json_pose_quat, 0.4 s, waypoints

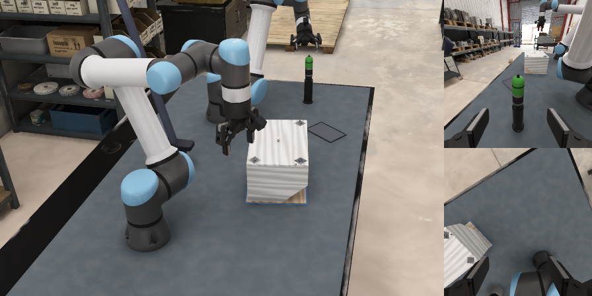R 379 -400 382, 0 0 -100, -49 -87 0, 85. L 388 742 225, 25 -92 -32, -97 -26 -1, 85. Camera 736 -1582 1143, -28 80 -53, 95 29 -6
{"right": {"position": [0.379, -0.400, 0.382], "rotation": [0.001, 0.968, -0.252, 0.000], "gripper": 0.085}, "left": {"position": [0.388, 0.742, 0.225], "rotation": [0.354, 0.642, -0.496, 0.465], "gripper": 0.085}}

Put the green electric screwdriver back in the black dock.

{"done": true}
